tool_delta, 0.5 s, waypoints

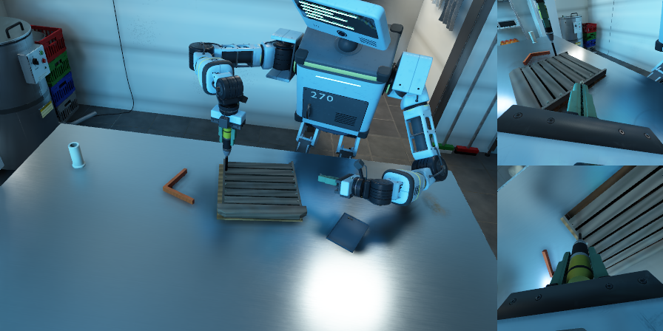R -21 758 1083, 0 100 0, 93 0 -36, 32. L 322 831 985, -77 28 57, 64 30 71, 2. Base. Camera 937, 5 63 78, 100 -7 0

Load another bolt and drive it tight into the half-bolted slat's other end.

R500499504500500500482 L512497514509514463501 B500500500
